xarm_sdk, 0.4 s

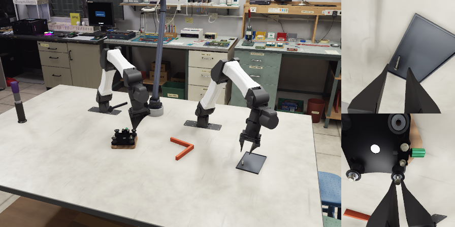R 318 19 69, -7 17 -98, -86 -51 -3, 11. L 346 561 54, 25 -15 -96, -5 98 -17, 34. Camera 1578 656 777, -86 -30 -41, -33 94 -1
right.set_servo_cartesian([318.4, 18.6, 69.3, -178.2, 10.7, -58.7])
right.set_gripper_position(121)
left.set_servo_cartesian([345.9, 561.3, 54.1, -170.0, 14.1, -174.8])
left.set_gripper_position(383)

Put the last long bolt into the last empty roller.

right.set_servo_cartesian([318.5, 18.2, 66.5, -178.6, 10.4, -58.7])
right.set_gripper_position(75)
